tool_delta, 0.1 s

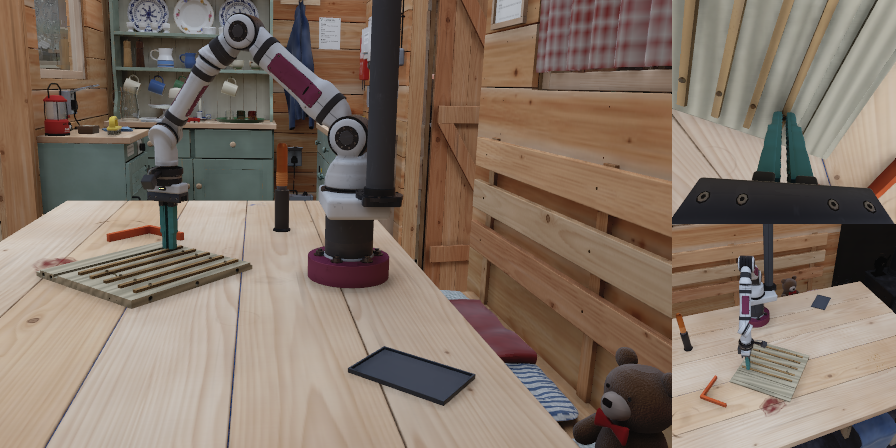R -367 355 1340, 0 100 0, -95 0 30, 5. Camera 1149, 1 22 98, 100 -2 0

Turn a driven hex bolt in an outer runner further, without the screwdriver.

R500500507500500500495
